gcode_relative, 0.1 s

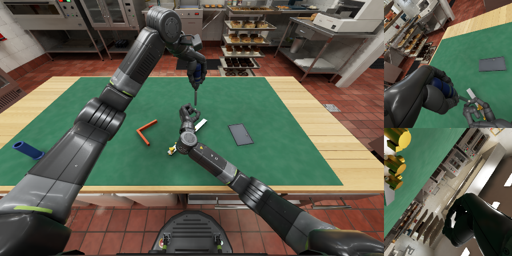R 594 -22 163, 77 -64 -3, 64 77 0, 0, tips 18 40 105, 19 53 107, 7 45 65, -10 42 58, -22 41 53. L 588 -18 315, -1 -3 -100, -70 71 -1, 23, tips 23 -26 124, 24 -64 125, 6 -64 124, -10 -43 56, -22 -42 50. Base. Head 0 46. Camera 107 0 588, 65 0 -76, 0 -100 0

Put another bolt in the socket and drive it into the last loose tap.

T2 G91 G1 X-0.3 Y-0.8 Z-0.7 A0.0 B0.1 C1.4 S8.1
